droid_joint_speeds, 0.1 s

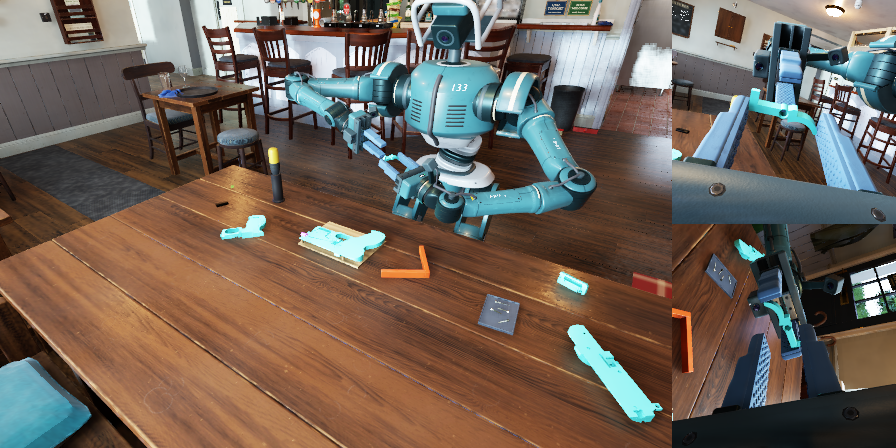R joints 94 66 -100 134 -70 10 -106, 384 -43 1071, 29 92 -26, 21 20 96, 25. L joints 58 41 -73 95 -4 59 79, 404 6 1053, -30 -92 27, -95 32 5, 55. Torso joints 374. Base. Camera 1281 476 1443, -69 -52 -51, -59 81 -3

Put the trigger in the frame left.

[0.10, -0.12, -0.20, -0.02, -0.21, -0.21, 0.24, 0.81, 0.00, 0.00, 0.00, 0.00, 0.00, 0.00, 0.00, 0.54, 0.000, 0.000, 0.000, 0.00]
